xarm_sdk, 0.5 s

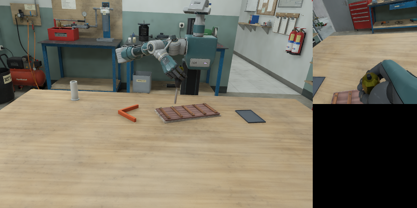R 517 -142 197, -2 72 -70, 100 -1 -4, 0, tips 14 40 122, 23 50 124, 5 50 123, -10 44 55, -22 42 51. Base. Camera 1684 -306 527, -92 2 -38, 1 100 4
arm.set_servo_cartesian([517.3, -142.0, 197.0, -176.6, -45.7, 86.9])
arm.set_gripper_position(0)
arm.move_thumb(14.2, 39.7, 121.6)
arm.move_index(23.4, 50.0, 123.9)
arm.move_middle(5.3, 50.2, 123.5)
arm.move_ring(-9.8, 43.8, 55.1)
arm.move_little(-21.9, 41.9, 51.0)
base.move(0.0, 0.0, 0.0)

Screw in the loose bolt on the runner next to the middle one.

arm.set_servo_cartesian([521.7, -155.6, 194.9, -176.7, -48.3, 87.1])
arm.move_thumb(12.2, 67.7, 107.6)
arm.move_index(18.0, 31.0, 113.3)
arm.move_middle(4.8, 34.5, 111.9)
arm.move_ring(-10.0, 42.4, 56.6)
arm.move_little(-21.2, 41.3, 51.3)
